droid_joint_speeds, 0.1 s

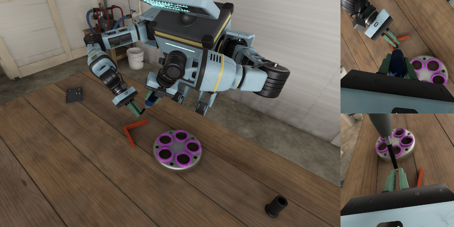R joints 108 39 -93 105 -71 39 -39, 488 -11 123, 0 77 -63, 100 0 0, 10. L joints 130 40 -90 106 -67 67 -82, 489 73 250, 0 -49 -87, -56 72 -40, 33. Torso joints 381. Base. Camera 962 460 713, -63 -39 -67, -56 83 4

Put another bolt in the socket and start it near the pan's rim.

[0.00, 0.04, 0.02, 0.01, 0.03, 0.03, -0.03, 0.85, 0.01, 0.03, 0.01, 0.03, 0.01, 0.01, 0.01, 1.00, 0.000, 0.000, 0.000, 0.00]
